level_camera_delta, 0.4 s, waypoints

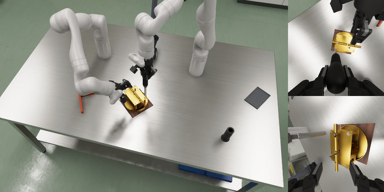R -113 1076 756, 50 75 44, -62 66 -41, 60. L -3 930 758, -2 100 -1, -71 -1 70, 34. Camera 1235, -1 83 56, 100 1 0

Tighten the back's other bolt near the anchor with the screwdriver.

R500500500 L504504492503500503490
